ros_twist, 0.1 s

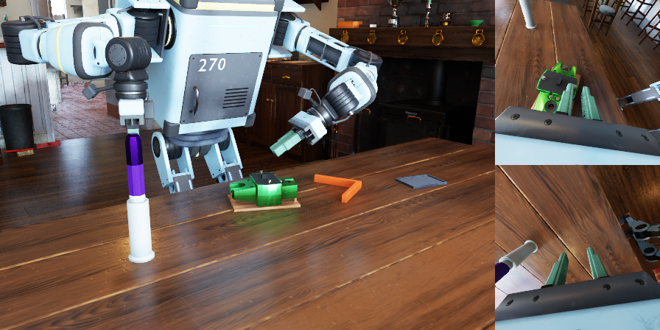R 421 -432 157, -1 -1 -100, -93 37 0, 37. L 453 -69 121, -26 -78 -57, -95 32 0, 16. Base. Camera 1346 -773 405, -79 54 -28, 57 82 0

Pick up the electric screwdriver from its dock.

right_twist: {linear: {x: 0.086, y: -0.038, z: 0.068}, angular: {x: -0.31, y: 0.01, z: 1.05}}
right_gripper: {position: 0.064}
left_twist: {linear: {x: 0.000, y: 0.000, z: 0.000}, angular: {x: 0.00, y: 0.00, z: 0.00}}
left_gripper: {position: 0.016}
cmd_vel: {linear: {x: 0.000, y: 0.000}, angular: {z: 0.00}}
